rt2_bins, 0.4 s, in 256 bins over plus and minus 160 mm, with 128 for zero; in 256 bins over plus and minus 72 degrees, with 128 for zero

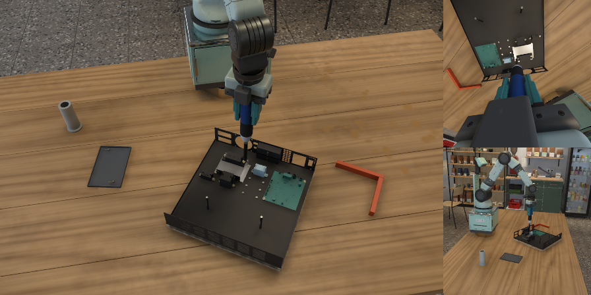R 414 -19 237, -1 0 -100, -53 -85 0, 32. Camera 1050 -164 892, -64 8 -76, 15 99 -2

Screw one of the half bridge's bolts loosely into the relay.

0 127 127 123 128 128 128 253
